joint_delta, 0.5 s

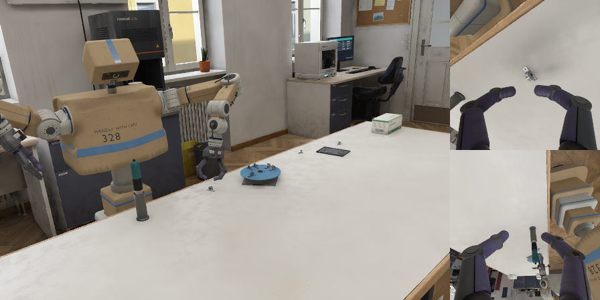R joints 163 61 -140 95 -85 50 -46, 350 -398 276, 10 43 -90, -97 25 1, 56, tips 0 -36 146, 0 36 146. L joints 113 51 -122 122 -51 4 47, 354 233 47, 7 -32 -95, 39 88 -27, 28, tips 0 22 130, 0 -22 130. Torso joints 399. Base. Camera 1529 -602 643, -75 59 -31, 63 77 -7

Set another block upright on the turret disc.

R495508500508507492506501t500500500i500500500 L516337477457430513217500i500500500 T505 B500500500
